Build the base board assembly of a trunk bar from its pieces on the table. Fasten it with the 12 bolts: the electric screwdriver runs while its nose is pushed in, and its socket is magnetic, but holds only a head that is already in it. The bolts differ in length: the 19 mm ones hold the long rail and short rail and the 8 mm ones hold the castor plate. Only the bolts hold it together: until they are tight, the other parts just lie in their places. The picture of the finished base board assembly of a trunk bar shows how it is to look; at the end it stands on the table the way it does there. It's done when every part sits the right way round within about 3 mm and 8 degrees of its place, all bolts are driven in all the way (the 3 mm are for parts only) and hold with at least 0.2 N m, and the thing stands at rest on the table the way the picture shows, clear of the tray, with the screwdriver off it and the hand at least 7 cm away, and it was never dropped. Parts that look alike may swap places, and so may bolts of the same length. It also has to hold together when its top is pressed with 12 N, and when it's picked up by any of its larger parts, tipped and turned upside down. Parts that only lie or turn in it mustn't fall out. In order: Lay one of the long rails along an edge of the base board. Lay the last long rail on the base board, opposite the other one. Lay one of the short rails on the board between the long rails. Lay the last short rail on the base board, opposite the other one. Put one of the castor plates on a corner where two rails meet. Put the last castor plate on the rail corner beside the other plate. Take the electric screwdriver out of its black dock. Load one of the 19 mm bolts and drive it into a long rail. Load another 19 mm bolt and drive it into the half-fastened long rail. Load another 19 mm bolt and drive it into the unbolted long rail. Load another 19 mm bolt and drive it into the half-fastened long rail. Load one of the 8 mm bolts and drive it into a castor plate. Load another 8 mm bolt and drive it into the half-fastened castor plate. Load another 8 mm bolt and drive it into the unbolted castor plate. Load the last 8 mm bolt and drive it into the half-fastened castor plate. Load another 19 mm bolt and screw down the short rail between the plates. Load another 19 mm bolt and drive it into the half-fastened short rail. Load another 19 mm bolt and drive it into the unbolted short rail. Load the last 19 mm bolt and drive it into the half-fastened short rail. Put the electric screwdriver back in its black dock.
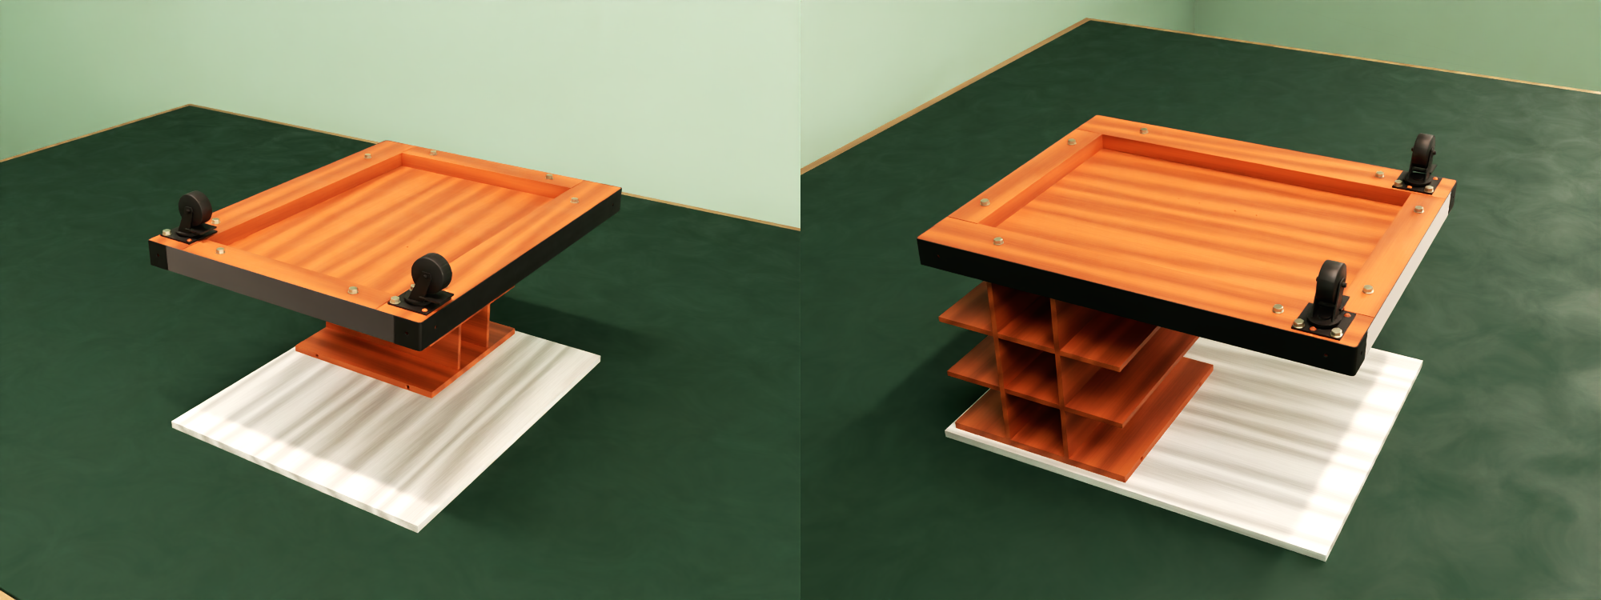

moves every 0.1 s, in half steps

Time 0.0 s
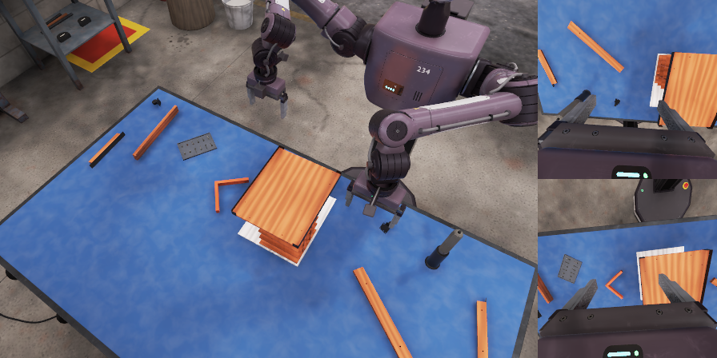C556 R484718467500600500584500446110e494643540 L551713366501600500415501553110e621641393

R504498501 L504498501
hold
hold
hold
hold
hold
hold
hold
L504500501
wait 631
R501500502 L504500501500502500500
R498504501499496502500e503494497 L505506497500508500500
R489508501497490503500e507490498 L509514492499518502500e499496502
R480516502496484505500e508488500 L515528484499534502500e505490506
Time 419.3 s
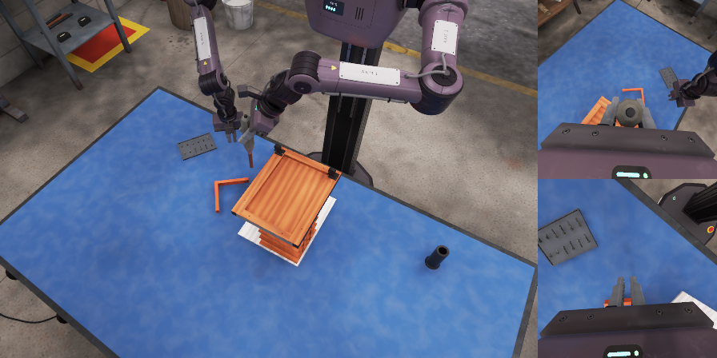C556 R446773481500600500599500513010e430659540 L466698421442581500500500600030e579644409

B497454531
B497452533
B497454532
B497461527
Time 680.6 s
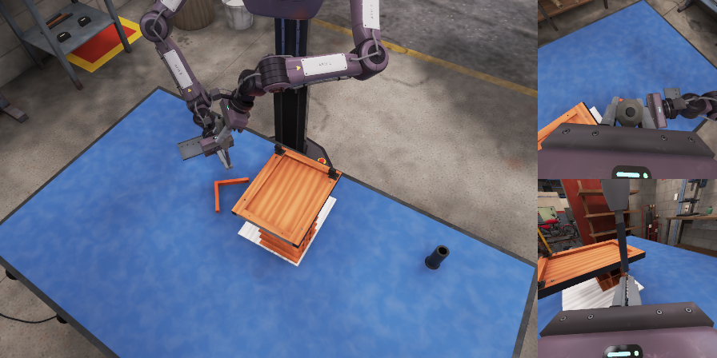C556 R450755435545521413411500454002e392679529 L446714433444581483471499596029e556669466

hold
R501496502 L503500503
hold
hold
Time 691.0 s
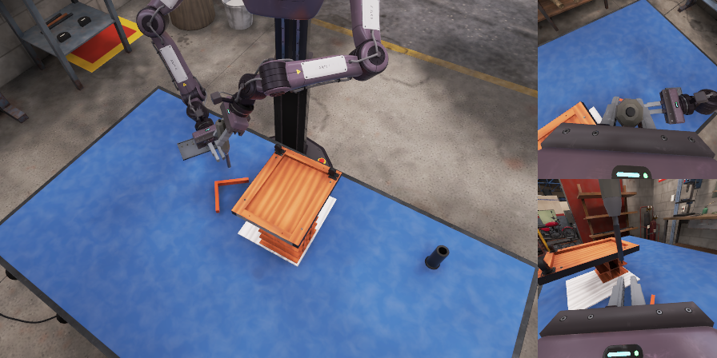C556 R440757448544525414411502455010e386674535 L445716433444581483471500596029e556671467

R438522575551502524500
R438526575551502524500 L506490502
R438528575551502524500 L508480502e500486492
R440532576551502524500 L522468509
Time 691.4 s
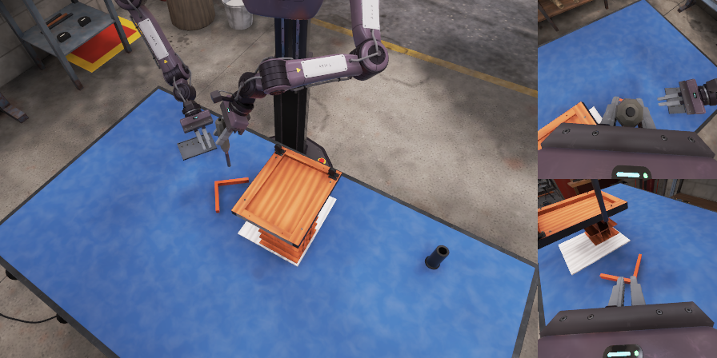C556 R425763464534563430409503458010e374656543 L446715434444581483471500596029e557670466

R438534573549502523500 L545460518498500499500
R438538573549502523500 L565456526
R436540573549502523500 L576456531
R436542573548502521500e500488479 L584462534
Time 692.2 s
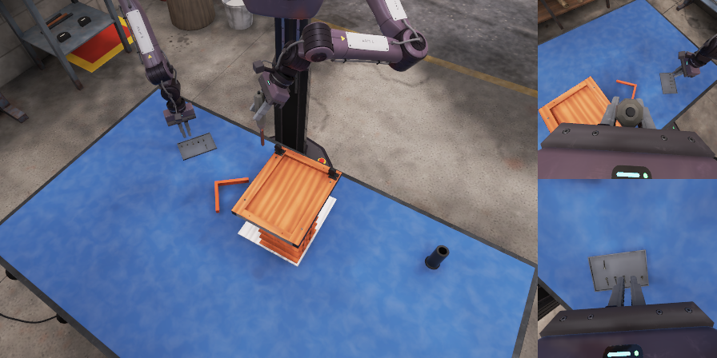C556 R398781496505599490407501463010e372649540 L477701446444581482470501595029e585666473

R474546532522502511500 L587504539
R489546516511502505500 L572516532
R496538505 L550528521
R500526500 L528540511
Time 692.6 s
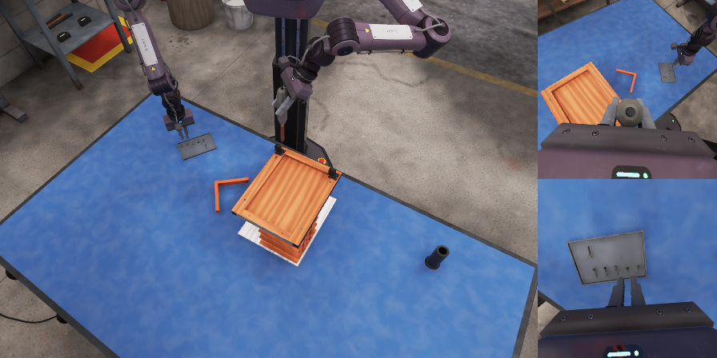C556 R394791500501600501407501464010e376656534 L492705452444581482471501596029e601664483

R500514500 L511546505
R500506500 L503540503
L501528502
L503516503
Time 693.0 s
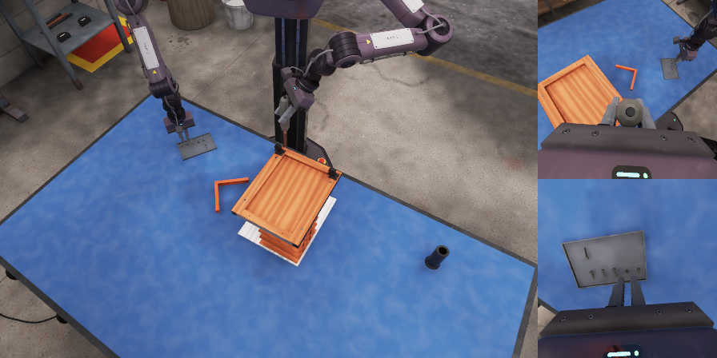C556 R394793500501600501407501464010e377657533 L493714453444581482471501596029e603666487

L503506505
hold
L501498502
hold
hold
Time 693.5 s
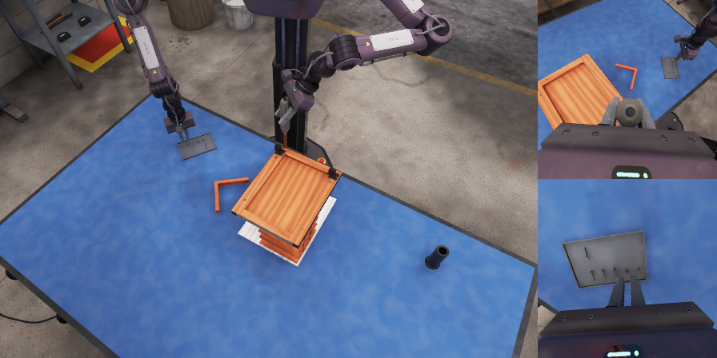C556 R394793500501600500407501464010e377657533 L493715453444581482471501596029e603666488

hold
hold
L503496503499500502500
hold
hold
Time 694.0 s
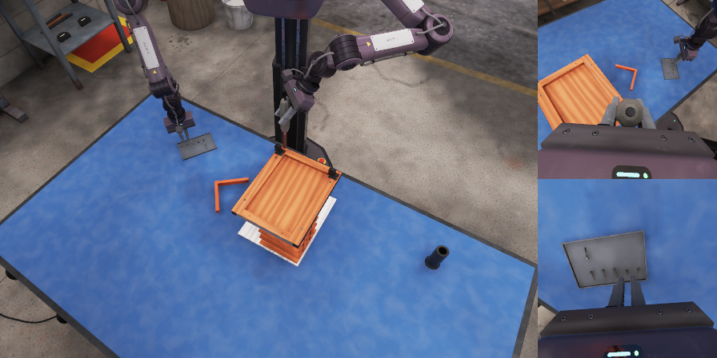C556 R394793500501600500407501464010e377657533 L493715453443580482471500596029e604666488

hold
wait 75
L501502502
L501508504
L503512505
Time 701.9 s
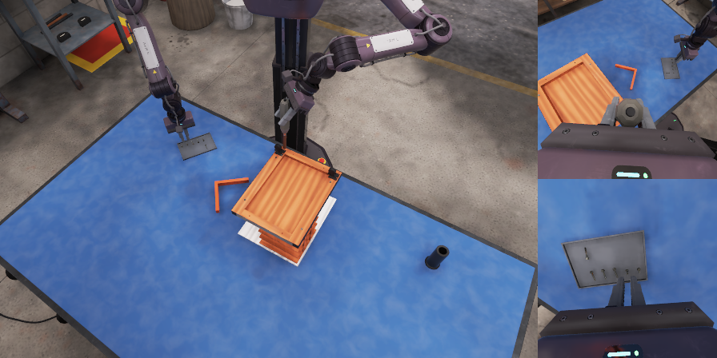C556 R394793500501600500407501464010e377657533 L493717453443580482471500596029e604666488

L503510505
L503506503
L503502503
L503502503
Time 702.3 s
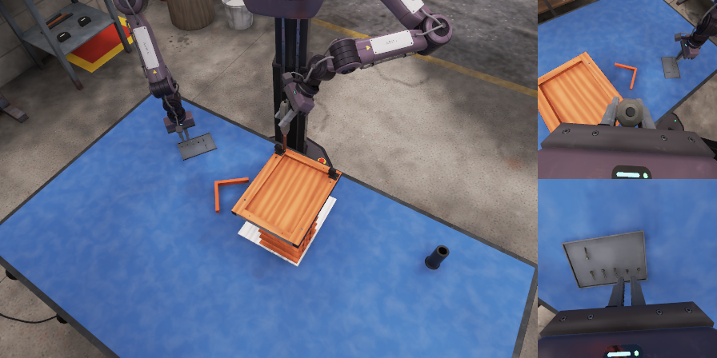C556 R394793500501600500407501464010e377657533 L493718454443580482471500596029e604667489

hold
L503498505
L501498504
L499498504
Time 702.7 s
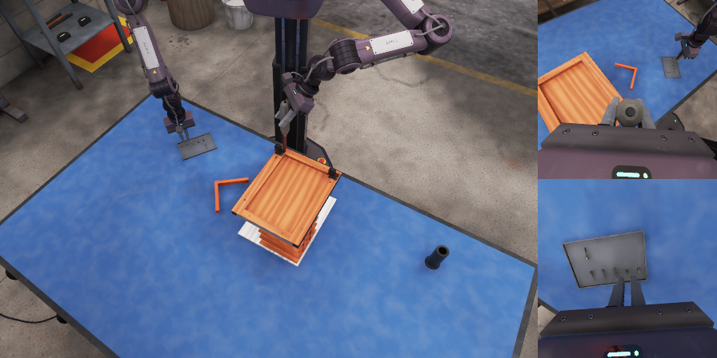C556 R394793500501600500407501464010e377657533 L493719454443580482470501596029e604667489

L498498499
L501498498
L504498499
hold
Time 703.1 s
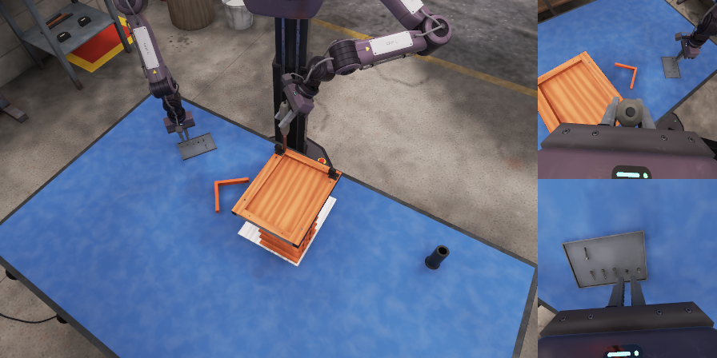C556 R394793500501600500407501464010e377657533 L493719453443581483471500596029e604667489

L507498504
L505498506
L501500504
L499500502
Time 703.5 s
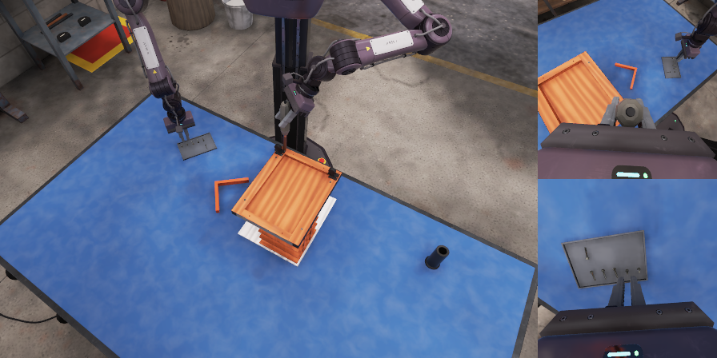C556 R394793500501600500407501464010e377657533 L493719454443580482471501596029e604667490

hold
hold
hold
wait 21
L501500502
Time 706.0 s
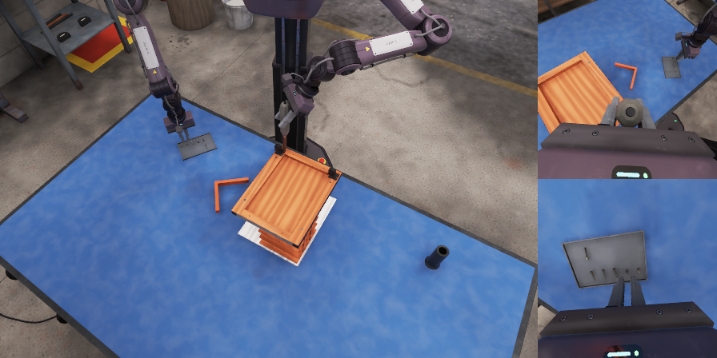C556 R394793500501600500407501464010e377657533 L493719453443580482471500596029e604667489

L501506502
L503508503
L503508503
L501510502
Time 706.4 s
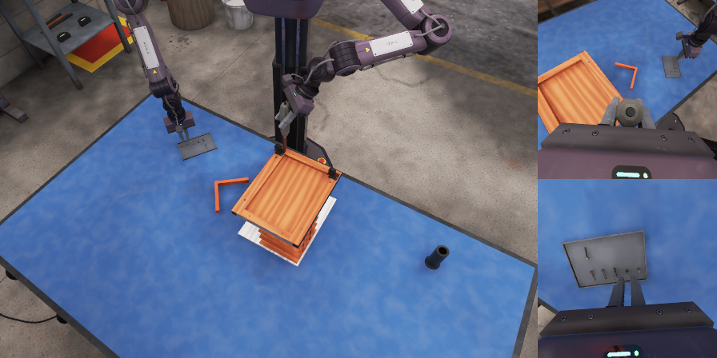C556 R394793500501600500407501464010e377657533 L493720453443580482470501596029e604668490

L501508502
hold
L501508502
hold
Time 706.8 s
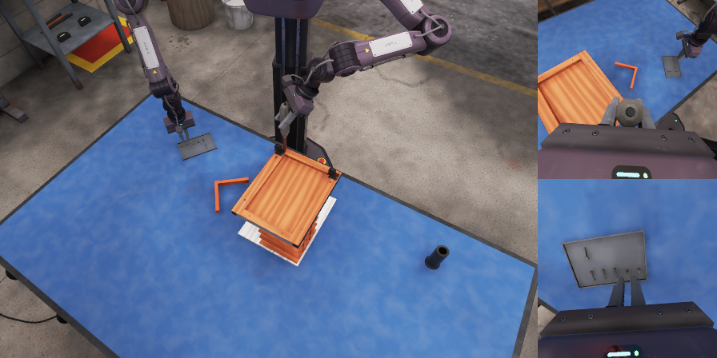C556 R394793500501600500407501464010e377657533 L493721453444581482470501596029e604668490

hold
hold
hold
hold
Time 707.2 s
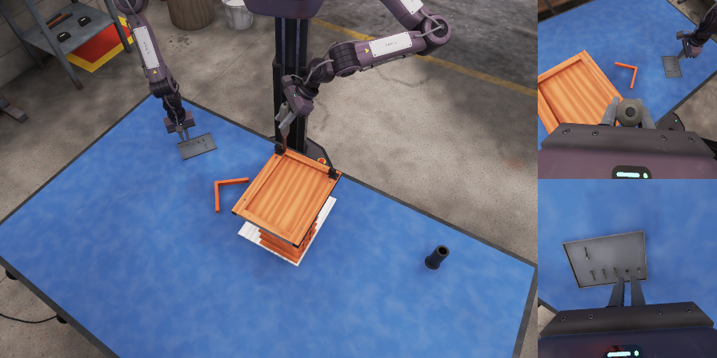C556 R394793500501600500407501464010e377657533 L493721453444581482470501596029e603668490

Le496514507
hold
L503508503
hold
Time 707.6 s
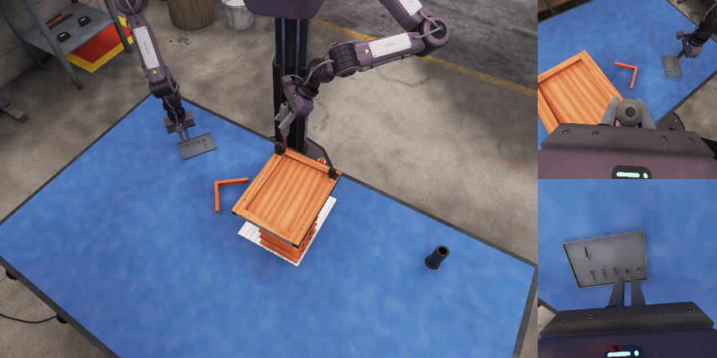C556 R394793500501600500407501464010e377657533 L493721453444581482471501596029e603669490

hold
hold
L501508502
hold
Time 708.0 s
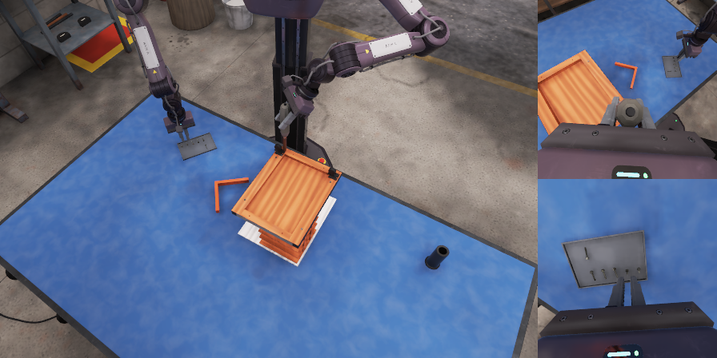C556 R394793500501600500407501464010e377657533 L493721453443580482471501596029e603669491

hold
hold
hold
hold
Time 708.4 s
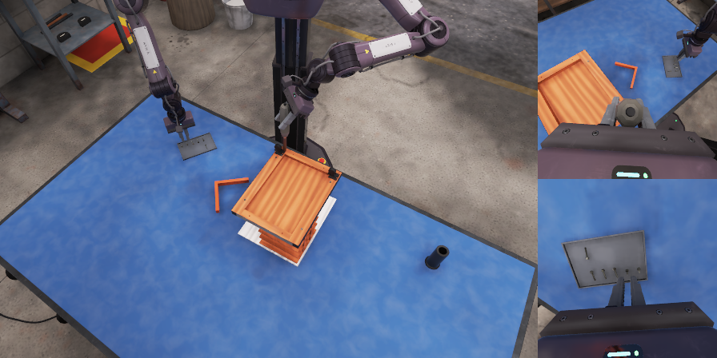C556 R394793500501600500407501464010e377657533 L493721453443581482471501596029e603669490

hold
hold
L501508502
hold
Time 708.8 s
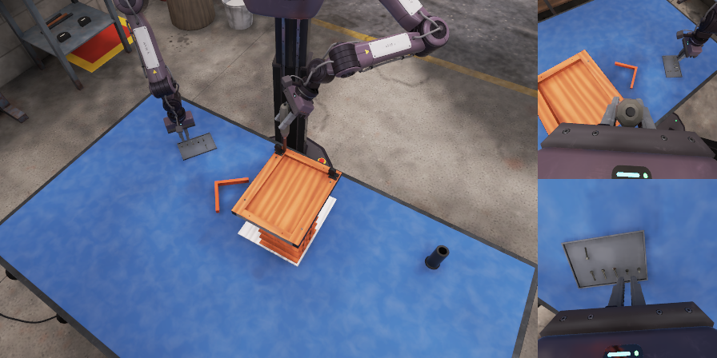C556 R394793500501600500407501464010e377657533 L493721453444581482471501596029e603670490

hold
hold
hold
hold
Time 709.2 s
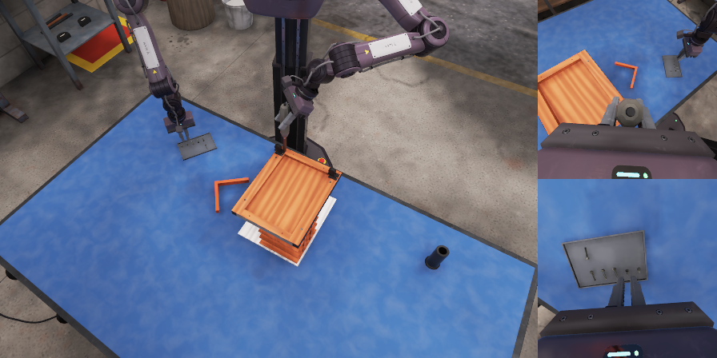C556 R394793500501600500407501464010e377657533 L493721453444581482471501596029e603670490

L503508503
hold
hold
hold
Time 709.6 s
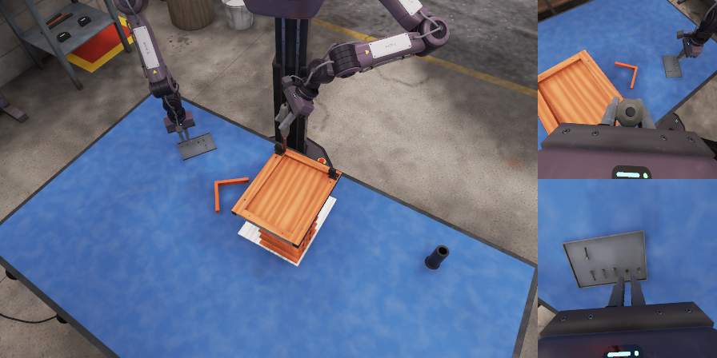C556 R394793500501600500407501464010e377657533 L493722453443580482470501596029e603670491

L501508502
hold
hold
hold
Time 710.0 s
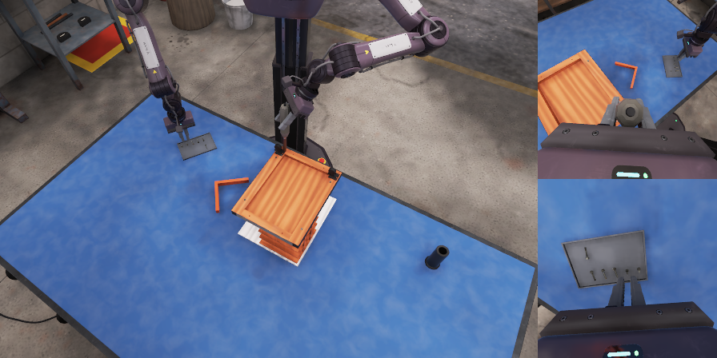C556 R394793500501600500407501464010e377657533 L493722453444581482470501596029e603670491

hold
hold
R501506502
R501516502
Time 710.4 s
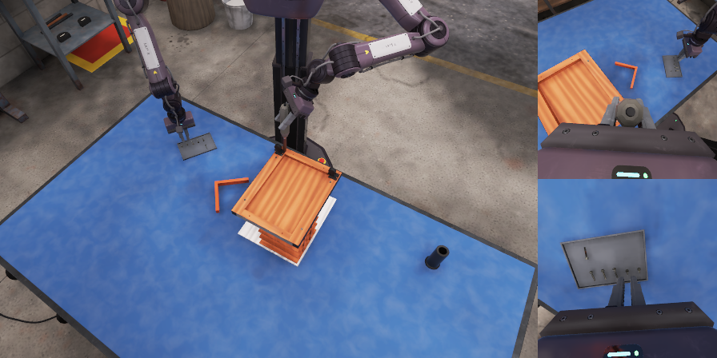C556 R394794501501600500407501464010e377658533 L493722453444581482470501596029e603670491

R502522501
R501524498
R499518502
R501508502
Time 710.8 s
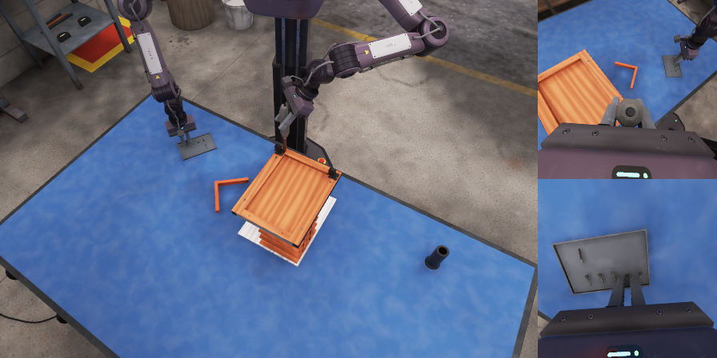C556 R394799500501600500407501464010e379661531 L493722453444581482470501596029e603670491

R500502500
hold
R502502501
hold
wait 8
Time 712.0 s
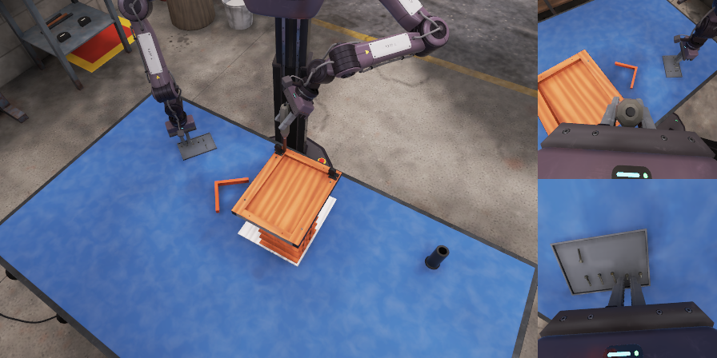C556 R394799500500600500407500464010e379662531 L493722453443580482470501596029e603670491

hold
L501510502
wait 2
R502502501500498500497
hold
R502502501500500500500
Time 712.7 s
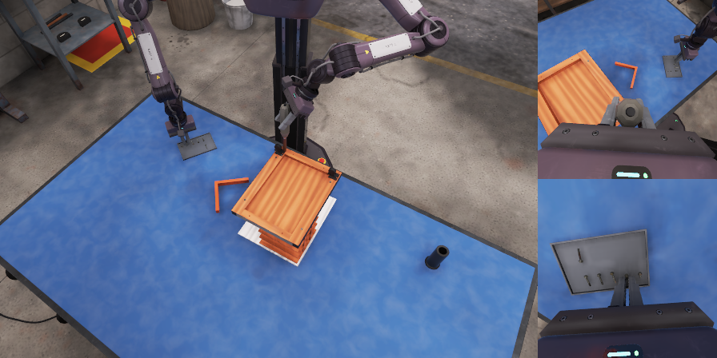C556 R394799500500600500407500464005e379662531 L493722453443580482470501596029e603670491

R501502502500500500497
hold
R501502502
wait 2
R501502502501500498507
R501498502
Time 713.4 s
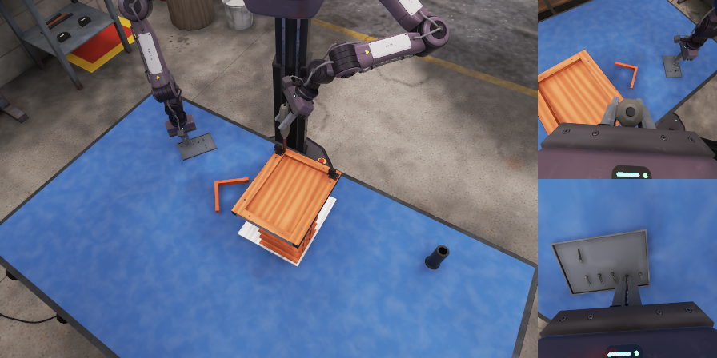C556 R394799500500600500407500464002e379662531 L493722453443580482470501596029e603670491

R502494501
R500486500
R500478500
R500474500
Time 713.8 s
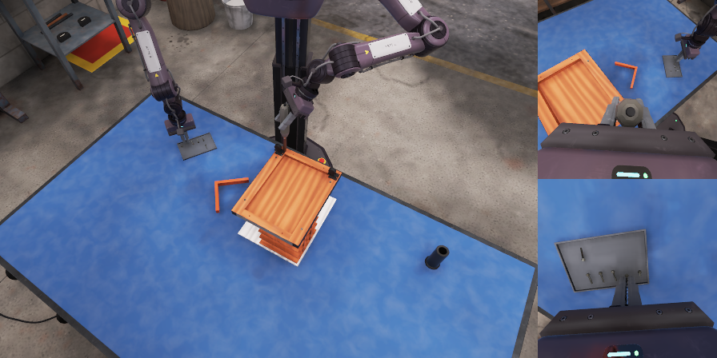C556 R394796500501600500407501464002e378660532 L493722453444581482471501596029e603670491

R502476501e492482500
R499484502
hold
R502498501
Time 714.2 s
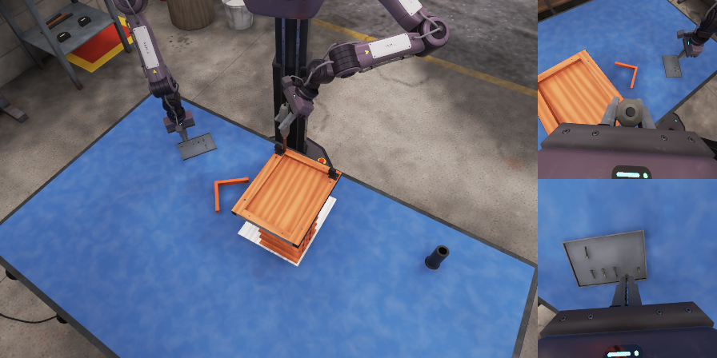C556 R394793500501600500407501464002e377657532 L493722453444581482471501596029e603670490

hold
L503508503
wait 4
L501510502
hold
hold
hold
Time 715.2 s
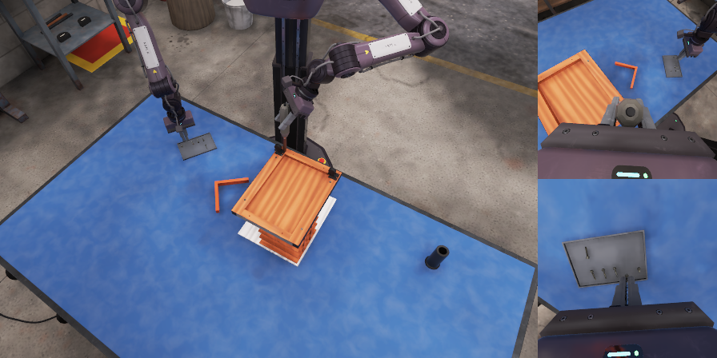C556 R394793500501600500407501464002e377657532 L493722453443581482471501596029e603670491

hold
hold
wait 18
R500496500 L503504503
R500486500 L503496503
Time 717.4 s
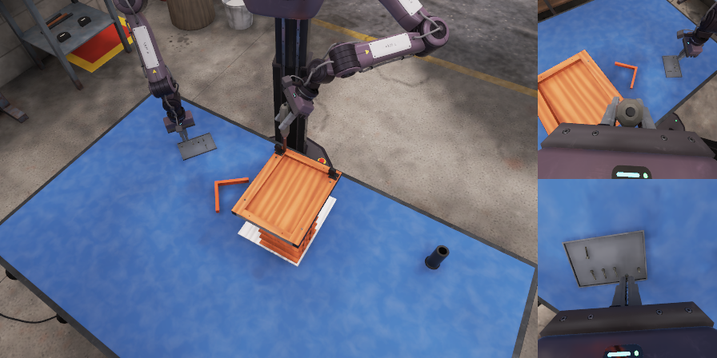C556 R394792500501600500407501464002e377657532 L493721453443580482471501596029e603670491

R502470501 L501480502
R507454498496500499500 L501460502
R519444485489498495500 L501440502
R538444465478496489500 L501436502
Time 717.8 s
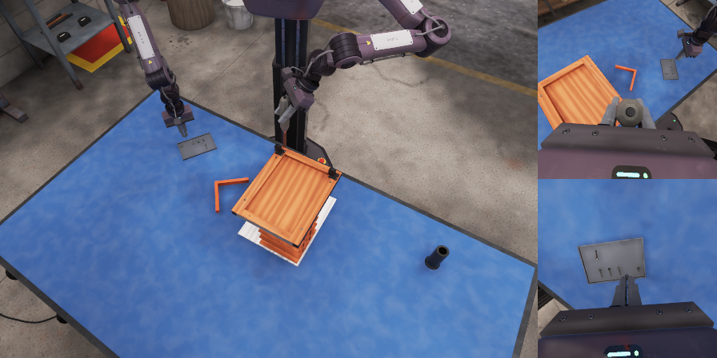C556 R397782497503600494407501463002e373651537 L493712453443580482471500596029e603668488

R552448445467496484500 L490438497503500497500
R559450434462498480500 L471442487509502492500e438482427
R563452429459498477500 L453448477512504487500e416460404
R566454426456496478500 L438450471513506483500e403436400
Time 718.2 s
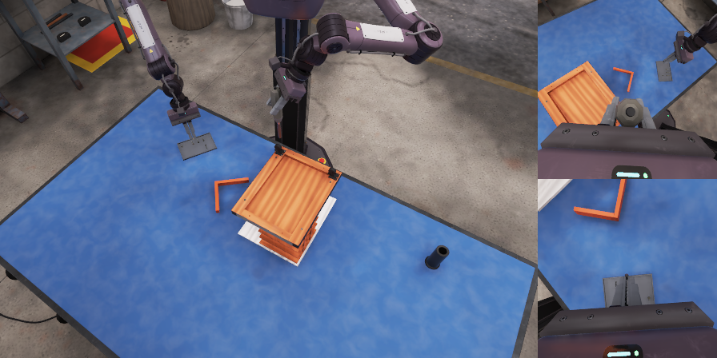C556 R410771482518592467409504460002e371647544 L485700450449585489472496596029e592663474

R566456426456496478500 L430456468513506483500e397420411
R570456427454496478500 L426462469513504485500e402412429
R569460429454496480500 L426472469507502492500e411416448
R571462430454498480500 L422486468e424432467
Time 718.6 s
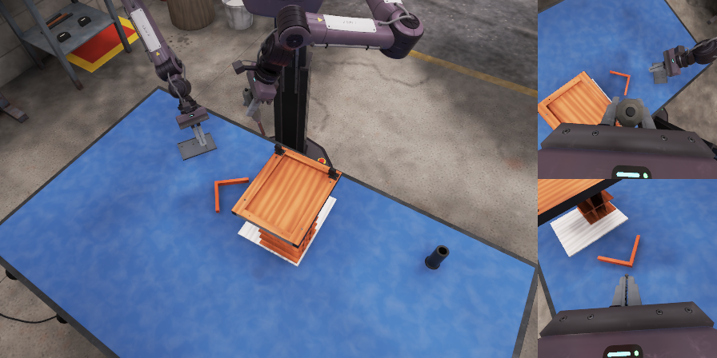C556 R424762465533572439410504456002e372650544 L468694442457590497474491596029e571645458

R572464428452498479500 L420506468494498507500e437466481
R574468426452498479500 L420522468487496515500
R574474428452498479500 L429536472484494520500
R571478430454498480500 L444538479484494520500
